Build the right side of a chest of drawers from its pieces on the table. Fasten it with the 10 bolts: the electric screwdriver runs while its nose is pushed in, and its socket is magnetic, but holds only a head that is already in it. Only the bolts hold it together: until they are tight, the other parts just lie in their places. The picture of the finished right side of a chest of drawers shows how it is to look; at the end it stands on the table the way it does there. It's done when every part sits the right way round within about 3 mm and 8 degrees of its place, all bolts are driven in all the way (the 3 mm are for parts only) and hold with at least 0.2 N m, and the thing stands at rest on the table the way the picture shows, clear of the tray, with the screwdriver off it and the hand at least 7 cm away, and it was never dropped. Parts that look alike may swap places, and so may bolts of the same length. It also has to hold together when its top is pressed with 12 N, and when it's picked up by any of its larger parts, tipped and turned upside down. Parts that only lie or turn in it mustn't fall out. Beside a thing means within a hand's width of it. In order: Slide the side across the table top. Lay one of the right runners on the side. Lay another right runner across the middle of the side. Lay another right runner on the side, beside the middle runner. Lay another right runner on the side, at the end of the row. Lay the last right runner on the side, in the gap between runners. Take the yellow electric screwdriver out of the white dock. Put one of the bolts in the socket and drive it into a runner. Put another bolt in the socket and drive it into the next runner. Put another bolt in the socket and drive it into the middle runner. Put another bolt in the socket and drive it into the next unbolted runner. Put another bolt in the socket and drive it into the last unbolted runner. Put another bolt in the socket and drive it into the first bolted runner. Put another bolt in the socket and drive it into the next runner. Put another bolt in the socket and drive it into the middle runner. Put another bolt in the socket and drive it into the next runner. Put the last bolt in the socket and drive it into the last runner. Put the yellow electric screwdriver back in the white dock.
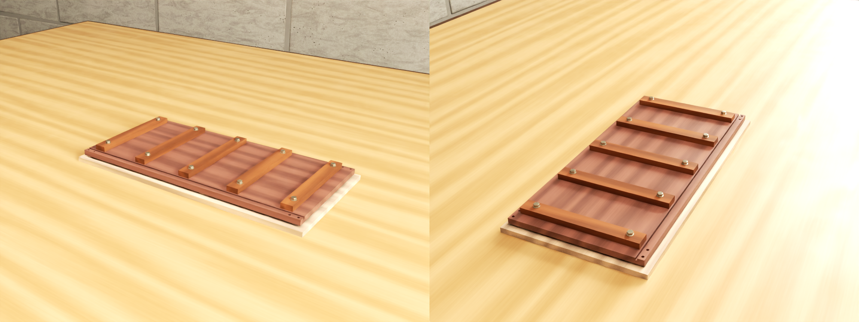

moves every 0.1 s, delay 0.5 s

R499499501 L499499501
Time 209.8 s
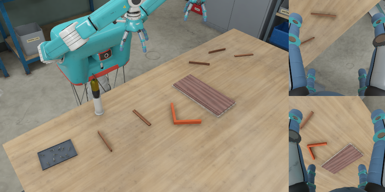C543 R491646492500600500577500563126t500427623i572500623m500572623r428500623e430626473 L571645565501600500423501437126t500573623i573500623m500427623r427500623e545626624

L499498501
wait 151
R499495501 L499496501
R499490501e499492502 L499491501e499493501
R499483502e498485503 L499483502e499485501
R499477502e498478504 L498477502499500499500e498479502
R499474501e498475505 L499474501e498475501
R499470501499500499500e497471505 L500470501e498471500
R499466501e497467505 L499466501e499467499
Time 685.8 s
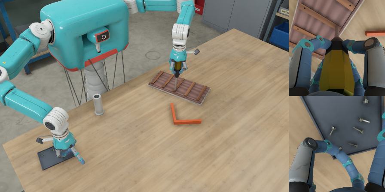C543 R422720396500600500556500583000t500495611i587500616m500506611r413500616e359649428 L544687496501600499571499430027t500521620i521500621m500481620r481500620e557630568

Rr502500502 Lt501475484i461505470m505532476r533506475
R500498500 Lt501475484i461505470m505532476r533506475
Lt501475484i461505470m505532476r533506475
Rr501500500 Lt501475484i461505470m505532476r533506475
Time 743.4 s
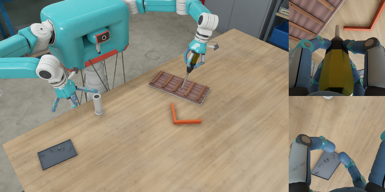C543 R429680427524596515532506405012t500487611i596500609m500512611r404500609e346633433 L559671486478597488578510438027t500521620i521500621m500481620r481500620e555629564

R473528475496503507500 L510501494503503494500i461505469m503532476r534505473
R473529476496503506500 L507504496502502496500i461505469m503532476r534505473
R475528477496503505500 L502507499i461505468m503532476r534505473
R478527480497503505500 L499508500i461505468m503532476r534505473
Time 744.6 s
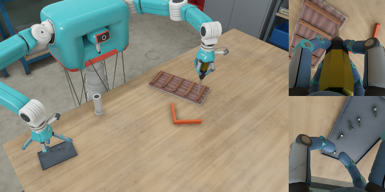C543 R399716399501600500520500402012t500487611i596500609m500512611r404500609e339641436 L571676479500600500571500430027t500521620i521500621m500481620r481500620e545629547

R500499501 Li461505469m503532476r534505473
Li461505469m503532476r534505473
Li461505468m503532476r534505473
Li461505468m503532476r534505473
Li461505469m503532476r534505473
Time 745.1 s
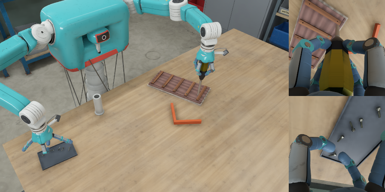C543 R399718399501600500520500402012t500487611i596500609m500512611r404500609e340642435 L571677479500600500571500430027t500521620i521500621m500481620r481500620e545629547

Li461505469m503532476r535505473
Li461505469m503532476r535505473
Li461505469m503532476r534505473
Li461505469m503532476r535505473
Li461505469m503532476r535505473
Li461505469m503532476r535505473
Li461505469m503532476r535505473
Li461505469m503532476r535505473
Li461505469m503532476r535505473
Li461505469m503532476r535505473
Li461505469m503532476r535505473
Li461505469m503532476r535505473
Li461505469m503532476r535505473
L500499501i461505469m503532476r535505473
L502502501i461505469m503532476r535505473
L503505501i461505469m503532476r535505473
L503507500i461505469m503532476r535505473
L502507500i461505469m503532476r535505473
L501504501i461505469m503532476r535505473
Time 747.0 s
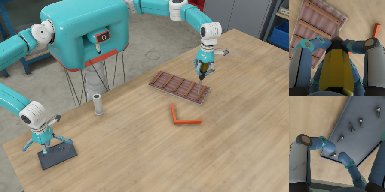C543 R399718399501600500520500402012t500487611i596500609m500512611r404500609e340642435 L571677479500600500571500430027t500521620i521500621m500481620r481500620e545629547

L500501501i461505469m503532476r535505473
Li461505469m503532476r535505473
Li461505469m503532476r535505473
Li461505469m503532476r535505473
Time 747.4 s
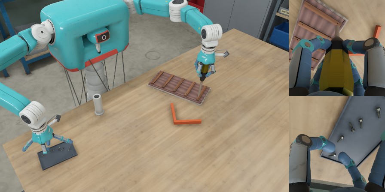C543 R399718399501600500520500402012t500487611i596500609m500512611r404500609e340642435 L573680479500600500571500430027t500521620i521500621m500481620r481500620e545631546

Li461505469m503532476r535505473
Li461505469m503532476r535505473
Li461505469m503532476r535505473
Li461505469m503532476r535505473
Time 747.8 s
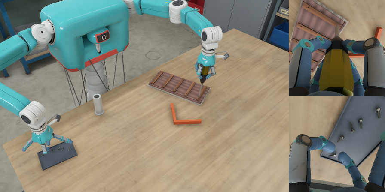C543 R399718399501600500520500402012t500487611i596500609m500512611r404500609e340642435 L573682479500600500571500430027t500521620i521500621m500481620r481500620e545632546

Li461505469m503532476r535505473
Li461505469m503532476r535505473
Li461505469m503532476r535505473
Li461505469m503532476r535505473
Li461505469m503532476r535505473
Li461505469m503532476r535505473
L499498501i461505469m503532476r535505473
Li461505469m503532476r535505473
L499499501i461505469m503532476r535505473
L499500501i461505469m503532476r535505473
L499501501i461505469m503532476r535505473
L499500501i461505469m503532476r535505473
L499501501i461505469m503532476r535505473
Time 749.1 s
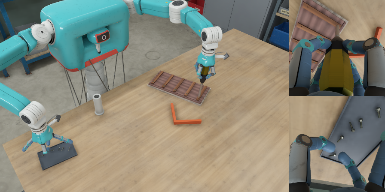C543 R399718399501600500520500402012t500487611i596500609m500512611r404500609e340642435 L573682479500600500571500430027t500521620i521500621m500481620r481500620e545632546

L499501501i461505469m503532476r535505473
Li461505469m503532476r535505473
Li461505469m503532476r535505473
Li461505469m503532476r535505473
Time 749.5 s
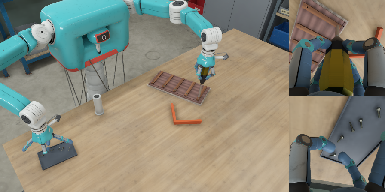C543 R399718399501600500520500402012t500487611i596500609m500512611r404500609e340642435 L573683479500600500571500430027t500521620i521500621m500481620r481500620e545632546

Li461505469m503532476r535505473
Li461505469m503532476r535505473
Li461505469m503532476r535505473
Li461505469m503532476r535505473
Li461505469m503532476r535505473
Li461505469m503532476r535505473
Li461505469m503532476r535505473
L499498501i461505469m503532476r535505473
L499500501i461505469m503532476r535505473
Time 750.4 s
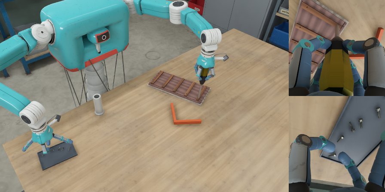C543 R399718399501600500520500402012t500487611i596500609m500512611r404500609e340642435 L573684479500600500571500430027t500521620i521500621m500481620r481500620e546633546

L499503501i461505469m503532476r535505473
L499505501i461505469m503532476r535505473
L500505501i461505469m503532476r535505473
L500504501i461505469m503532476r535505473
Li461505469m503532476r535505473
L499504501i461505469m503532476r535505473
Li461505469m503532476r535505473
Li461505470m503532476r535505473
